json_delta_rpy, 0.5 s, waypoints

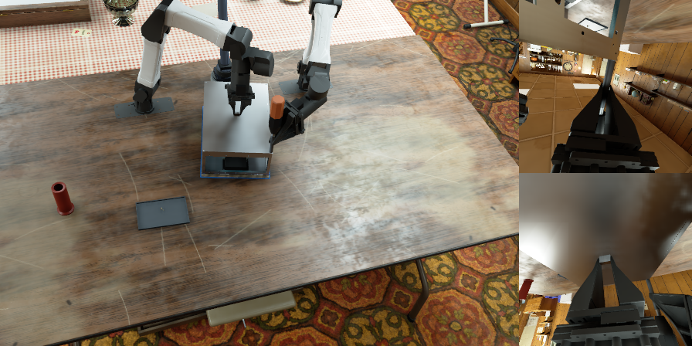R 273 -33 896, 38 -11 -92, 24 97 -1, 17. L 443 30 927, 40 -88 -26, 91 42 0, 10. Camera 1401 -410 2071, -58 25 -78, 29 95 9

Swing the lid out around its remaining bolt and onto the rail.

{"right": {"position": {"x": 0.0, "y": 0.6, "z": 0.6}, "rotation": {"roll": 0.1, "pitch": 0.0, "yaw": 0.0}, "grip": 0.40}, "left": {"position": {"x": 0.0, "y": -0.1, "z": 0.0}, "grip": 0.01}}
